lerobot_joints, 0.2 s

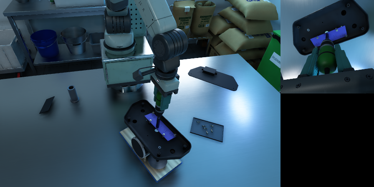R joints 6 28 23 107 -15 48 -78, 447 59 1032, 0 -1 -100, -97 -22 0, 36. Camera 883 -114 1517, -70 16 -69, 20 98 2
{"j1.pos": 6.0, "j2.pos": 27.8, "j3.pos": 22.6, "j4.pos": 107.4, "j5.pos": -15.1, "j6.pos": 47.6, "j7.pos": -78.2, "grip.pos": 38}

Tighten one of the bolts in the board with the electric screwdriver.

{"j1.pos": 6.0, "j2.pos": 27.7, "j3.pos": 22.6, "j4.pos": 107.3, "j5.pos": -15.1, "j6.pos": 47.7, "j7.pos": -78.2, "grip.pos": 28}
